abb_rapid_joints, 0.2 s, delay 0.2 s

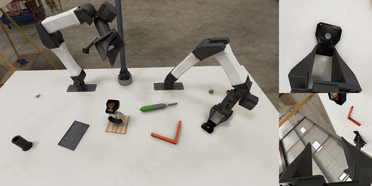R joints 85 -11 86 58 139 -27, 226 -25 340, 79 41 -45, -57 23 -79, 75. L joints -53 29 104 55 61 77, 354 496 16, 32 -37 -87, -75 -66 1, 41. Camera 752 130 717, -66 -3 -75, 0 100 -3
T_ROB_R: MoveAbsJ [85.0,-11.0,85.8,58.5,138.9,-27.1], vmax, fine, tool0;
T_ROB_R: g_MoveTo 75.0;
T_ROB_L: MoveAbsJ [-53.4,28.5,103.8,54.8,61.4,76.6], vmax, fine, tool0;
T_ROB_L: g_MoveTo 40.6;

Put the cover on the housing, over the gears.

T_ROB_L: MoveAbsJ [-53.4,27.8,102.4,57.9,61.4,76.6], vmax, fine, tool0;
T_ROB_L: g_MoveTo 35.9;
